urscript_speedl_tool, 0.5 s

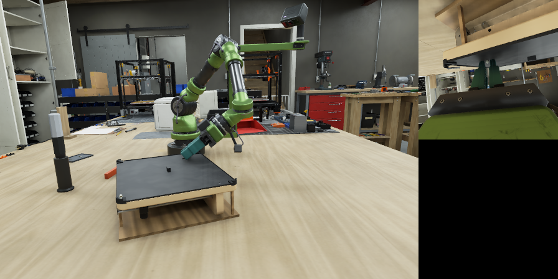R -76 202 769, -80 60 -5, 7 0 -100, 11. Camera 301, -1 20 98, 100 3 0

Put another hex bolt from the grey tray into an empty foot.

speedl(in_tool([-0.006, 0.000, -0.005, 0.00, 0.00, 0.00]), a=5)
rq_move(255)
